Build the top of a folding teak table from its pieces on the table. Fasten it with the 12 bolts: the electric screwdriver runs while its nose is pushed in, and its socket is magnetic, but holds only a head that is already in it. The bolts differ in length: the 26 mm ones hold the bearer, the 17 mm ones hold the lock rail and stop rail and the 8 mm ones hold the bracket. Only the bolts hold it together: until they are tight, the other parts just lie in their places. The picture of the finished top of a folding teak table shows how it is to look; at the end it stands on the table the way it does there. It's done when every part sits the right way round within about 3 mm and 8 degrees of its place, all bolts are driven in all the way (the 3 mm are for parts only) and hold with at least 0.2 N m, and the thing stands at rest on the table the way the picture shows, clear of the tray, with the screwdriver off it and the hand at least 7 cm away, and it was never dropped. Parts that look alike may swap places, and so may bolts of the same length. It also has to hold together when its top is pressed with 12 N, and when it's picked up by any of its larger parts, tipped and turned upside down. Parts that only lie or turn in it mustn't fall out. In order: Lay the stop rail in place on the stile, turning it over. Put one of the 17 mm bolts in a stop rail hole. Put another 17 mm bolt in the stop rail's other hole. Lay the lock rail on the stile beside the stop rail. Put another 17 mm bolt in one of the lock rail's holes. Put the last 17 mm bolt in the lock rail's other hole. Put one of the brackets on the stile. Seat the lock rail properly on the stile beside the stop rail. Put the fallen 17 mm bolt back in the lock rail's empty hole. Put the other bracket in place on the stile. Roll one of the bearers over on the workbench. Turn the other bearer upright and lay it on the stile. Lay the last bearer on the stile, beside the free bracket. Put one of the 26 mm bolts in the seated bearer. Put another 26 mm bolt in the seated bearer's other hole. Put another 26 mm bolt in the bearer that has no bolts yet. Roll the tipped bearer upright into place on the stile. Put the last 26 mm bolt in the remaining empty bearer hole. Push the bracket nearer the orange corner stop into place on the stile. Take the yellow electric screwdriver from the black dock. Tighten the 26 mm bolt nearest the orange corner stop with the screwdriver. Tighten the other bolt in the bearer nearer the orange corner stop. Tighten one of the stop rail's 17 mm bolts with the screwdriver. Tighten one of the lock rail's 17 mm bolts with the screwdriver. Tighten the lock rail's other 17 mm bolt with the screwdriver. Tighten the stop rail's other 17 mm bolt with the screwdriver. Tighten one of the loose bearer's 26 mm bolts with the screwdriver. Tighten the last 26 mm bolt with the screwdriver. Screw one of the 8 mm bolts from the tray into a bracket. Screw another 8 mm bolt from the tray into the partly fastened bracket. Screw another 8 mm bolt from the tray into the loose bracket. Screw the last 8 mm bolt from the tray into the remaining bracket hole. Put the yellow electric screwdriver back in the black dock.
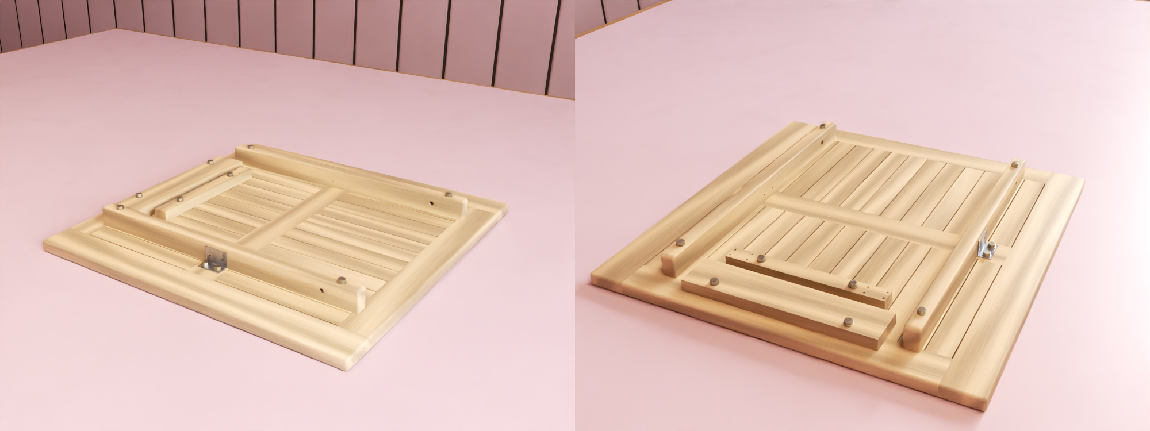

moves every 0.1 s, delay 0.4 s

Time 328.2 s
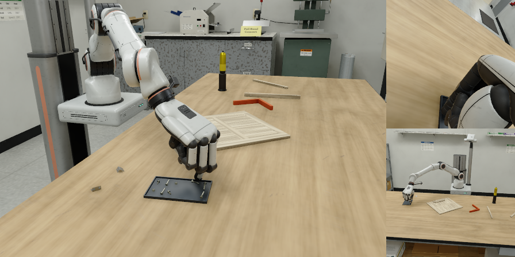C520 R498596428500600500586500449000t530562614i524568677m509562606r486557594l468555585e428507533

R499501500i500498500
R499501499
R498500499i500499500
R498500500i500501500
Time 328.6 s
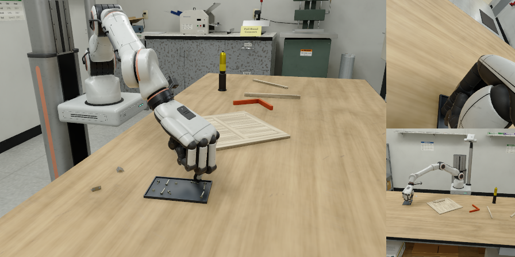C520 R498596427500600500586500449000t530562614i524568677m509562606r486557594l468555585e427508532

R498500499i500502501
R498500498
R497500498i500499500
R498501498i500501500
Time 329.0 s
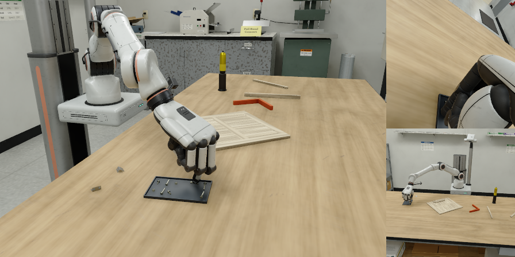C520 R497596426500600500586500449000t530562614i525566676m509562606r486557594l468555585e427508532

R498500498i499502501
hold
Ri499504501
hold
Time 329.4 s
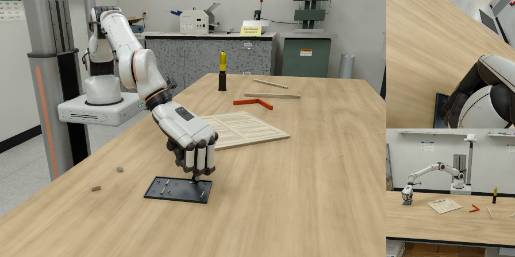C520 R497596425500600500586500449000t530562614i525566676m509562606r486557594l468555585e427509531

hold
hold
Ri499507502
R499498502
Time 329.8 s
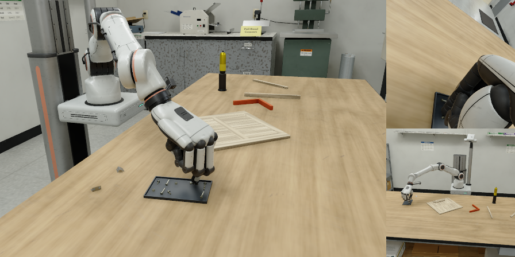C520 R496596424500600500586500449000t530562614i525567676m509562606r486557594l468555585e427510530

R499494501
R496489495i500496499
R493483489i501494499
R490482485
R490483485i501497499
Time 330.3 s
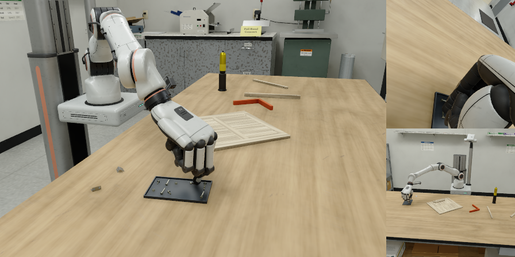C520 R496596424500600500586500449000t530562614i524574678m509562606r486557594l468555585e427510531

R490483485i500499500
R491483485
R493489490
hold
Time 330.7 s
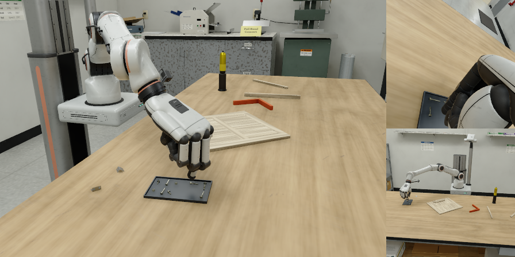C520 R493589419500600500586500449000t530562614i524569677m509562606r486557594l468555585e426513528

hold
hold
hold
hold
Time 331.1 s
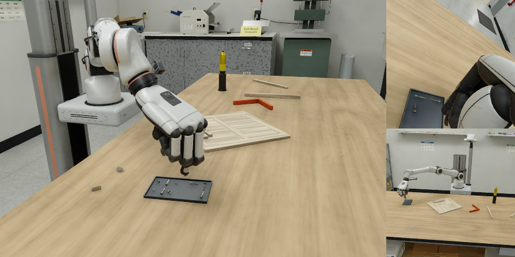C520 R490584414500600500586500449000t530562614i524568677m509562606r486557594l468555585e425523524

hold
R499498501
hold
hold
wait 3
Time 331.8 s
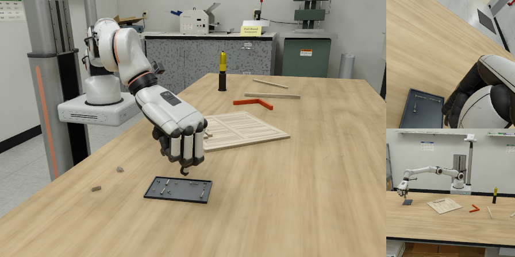C520 R490584414500600500586500449000t530562614i524568677m509562606r486557594l468555585e425523524

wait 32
Rt500500501i500501501
Rt500502512i498516504
Rt497485545i497535506
Rt494449561i497562502l501500500
Rt493425546i499560497l501501500
Rt495437518l501501500
Rt498470500
Rt499490498i500516496
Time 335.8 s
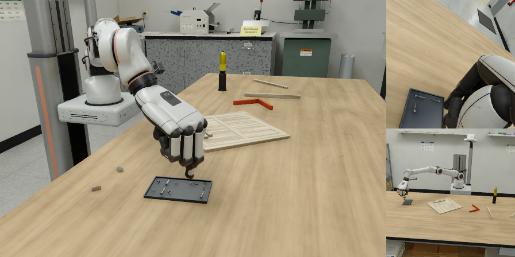C520 R490584414500600500586500449000t528558644i522592682m509562606r486557594l468555585e425523524

Rt500496499l501500500
hold
Rt500501501i500501500
R499499502500501500500t500507501i500493501
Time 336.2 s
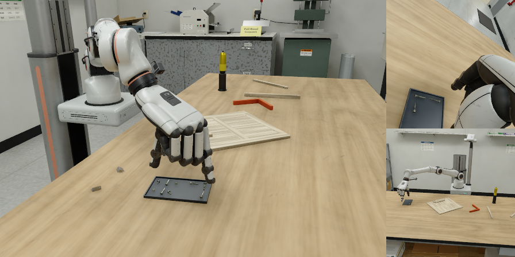C520 R490584414500600500586500449090t522488676i522636680m509562606r486557594l469556585e425523524

R499499503500503499500t500513501i500488501
R499499504500506498500t500514501i500488500
R497500504501510498500i500489500
R496502506501513498500i500489500
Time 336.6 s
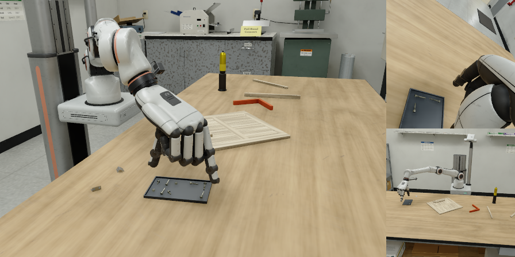C520 R490584414500600500586500449097t522485675i522645677m509562606r486557594l470556585e425523524

R496502507501515497500t499502498i499488500
R496501508501516496500t500507500i500489500
R495502508501516496500t500512500i500489498
R495503508501517497500t500512500i500488491
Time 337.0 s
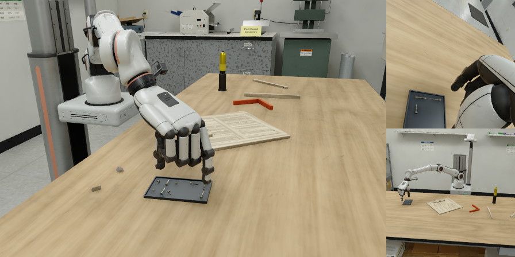C520 R489585415503600502580499439073t522501678i522629678m509562606r486557594l470556585e424515527

R496502508501517497500t500511500i501488484
R496502508501516497500t500509498i502489481
R496503508501516497500t500510492i502490487
R496503508501516497500t500511485i501490494
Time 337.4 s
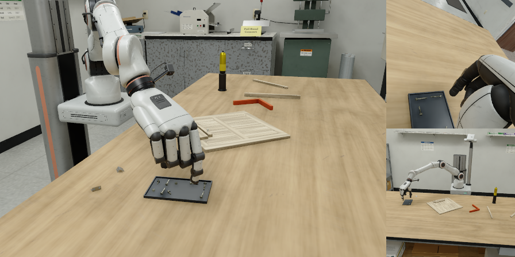C520 R488587417509600502565496424061t522507677i522616678m509562606r486557594l470556585e423503533

R496503508501516498500t501509484i501490499
R495503508501516498500t501508485i501488500
R496503508502516497500t502510492i502488500
R496503508502516497500t502510496i501495500
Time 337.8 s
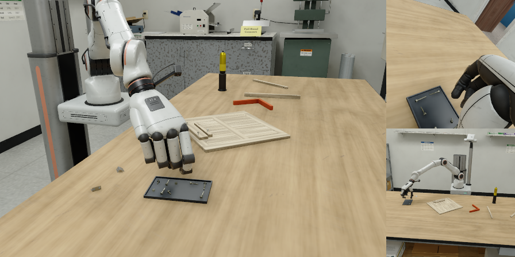C520 R487589421516599501540495408036t522523672i524598657m509562606r486557594l470556585e423495539

R496503507501516498500t501509499i500495500
R496503507501515498500i500497500
R497502506501514498500t500507500
R497501504501511499500t500510500
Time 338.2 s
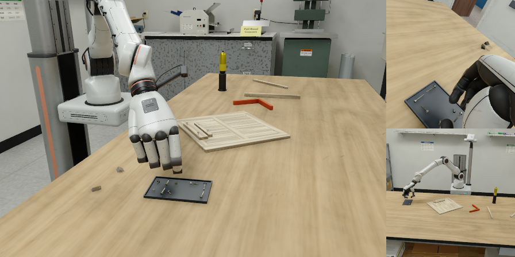C520 R485590424521598499516496401017t523535655i525585657m509562605r486557594l470556585e423491543

R498501504501507500500t500500499i500497499r500500499
Rt501501498i501495498m500500497r500500497l500500497
R500499502500501500500t501502498i501494497m500499495r500500496l501500496
Rr500500496
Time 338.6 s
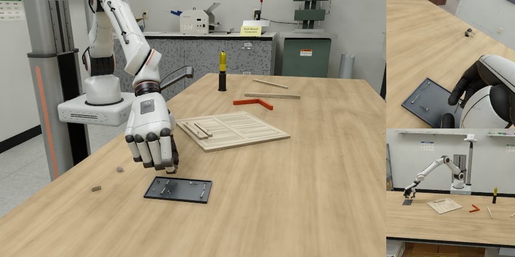C520 R484592426525597496495497400008t524543655i526582657m509562605r486557594l470556585e424488547

Rt500504499m500500495r500500496l501501496
Rt500503500m500500495r500500496l501501496
Rt500502500r500500496
Rt500502502i499505503m500500504r500500503l500499503
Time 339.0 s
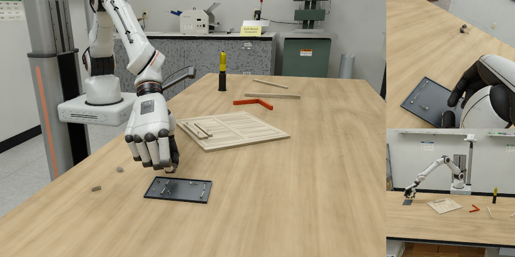C520 R484592427526597495489498401000t525548653i527577655m509561601r486557591l470556582e425488547

Rt499501502r500499505
hold
Rm500500503r499500503l500500503
R499498501m500500503
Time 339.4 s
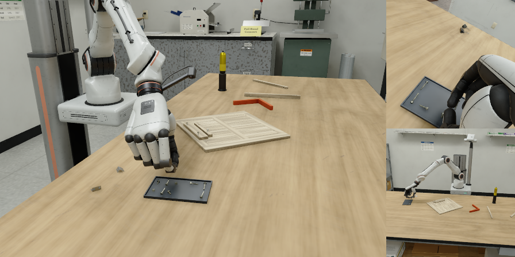C520 R484592427525597495489498401000t525551653i527576654m509561596r486557586l470557578e425488547

Rr500501502l500500502
Rm500501502
Rm500501502r500501501
hold
hold
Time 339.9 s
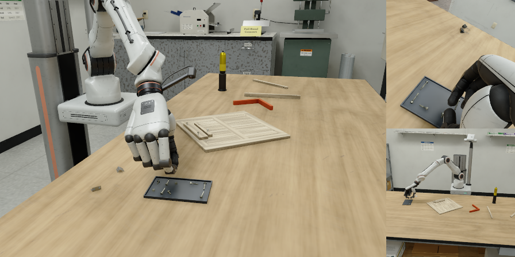C520 R484592427525597495489498401000t524552655i526581657m509561603r486556592l470555583e425488547

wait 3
R503501500
R512505500500501500500
R519509500500502500500
R520509499500503500500
R517509499499503500500
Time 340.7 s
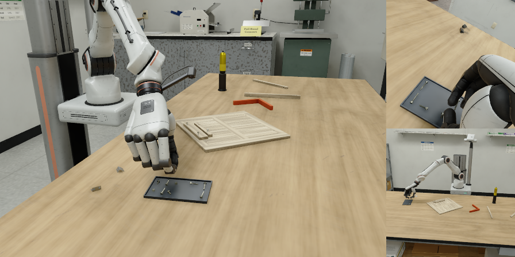C520 R484592427525597495489498401000t524552655i526581657m509562605r486557594l470555584e425488547

R511509500
R506509501
R502506501
R500504501
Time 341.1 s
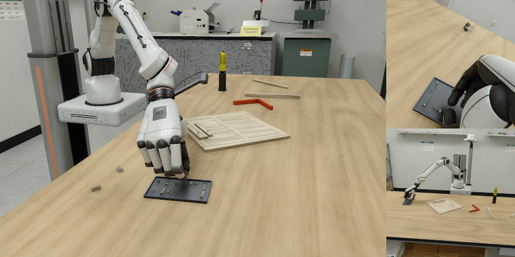C520 R492596426525597495485499401000t524552655i526581657m509562605r486557594l470555584e429492545

hold
R499499501
hold
hold
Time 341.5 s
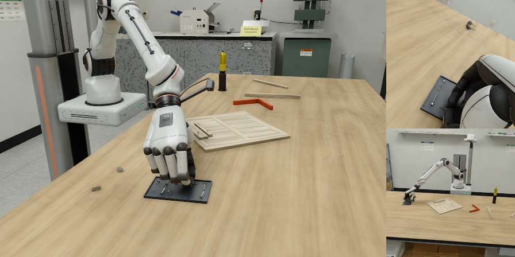C520 R494601426525597494485498401000t524552655i526581657m509562605r486557594l470555584e432495544

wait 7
R500499501
R500500501
R500501501
R499501501
R499501501
R499501501
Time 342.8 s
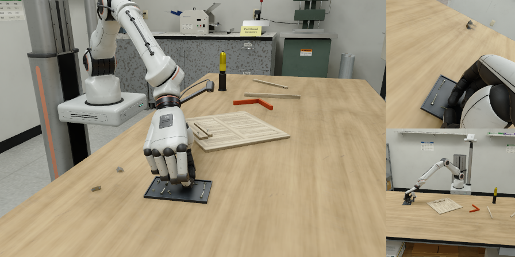C520 R494601426525597494485498401000t524552655i526581657m509562605r486557594l470555584e432495544

Rt500499500
hold
Rt500504501i501495500
Rt500504501
Ri501494500
Rt500499500i500499499
Rt500501499i500497498m500500498r500500499l501500499
